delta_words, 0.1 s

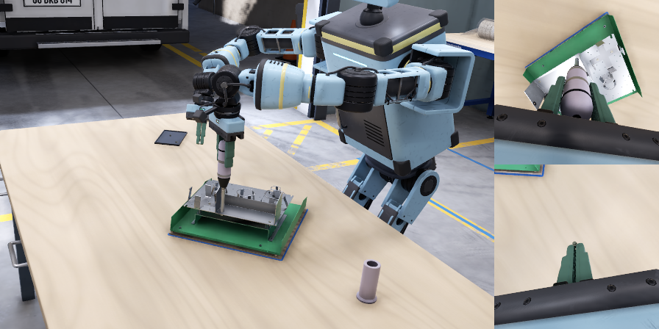R -120 694 1827, -3 88 -48, -100 -4 0, 2. L -23 559 1348, 1 100 1, -46 0 89, 36. Base. Camera 1546, 2 39 92, 100 -6 0

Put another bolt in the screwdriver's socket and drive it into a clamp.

R right 27 up 13 near 43 tipnear 7 cw 2 tipright 1 close 2 L down 6 tipaway 0 close 36
